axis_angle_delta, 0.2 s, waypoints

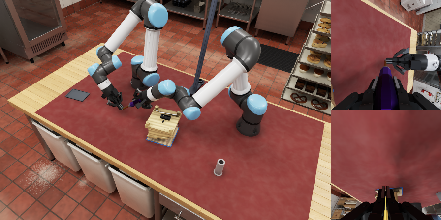R 420 -316 103, -1 59 -80, -100 0 1, 2. L 419 -175 211, 0 -72 -69, 0 -69 72, 30. Camera 1221 484 1143, -62 -36 -70, -52 86 2

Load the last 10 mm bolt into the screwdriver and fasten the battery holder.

right position: 0.1 0.1 -0.1; rotation: 0.98 0.01 0.21 0.5; gripper: 0.0
left position: 0.0 -0.2 -0.3; rotation: 0.88 -0.47 -0.11 0.4; gripper: 2.0
